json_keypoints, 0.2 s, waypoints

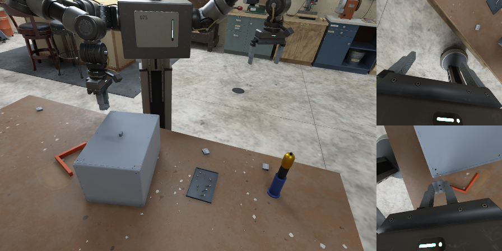R 495 -247 217, 0 0 -100, 95 -32 0, 25. L 482 413 381, 0 0 -100, 0 -100 0, 110. Base. Camera 1296 -87 678, -79 19 -58, 19 98 5
{"right": {"points": [494.9, -246.3, 337.3, 473.4, -239.5, 217.3, 516.4, -254.0, 217.3]}, "left": {"points": [482.5, 413.6, 501.5, 482.4, 348.4, 381.6, 482.2, 478.4, 381.4]}, "base": [0.0, 0.0, 0.000]}

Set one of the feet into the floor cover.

{"right": {"points": [495.6, -241.3, 339.1, 476.4, -235.7, 219.2, 514.3, -246.7, 219.1]}, "left": {"points": [482.5, 412.6, 501.9, 482.5, 347.5, 382.0, 482.2, 477.5, 381.8]}}
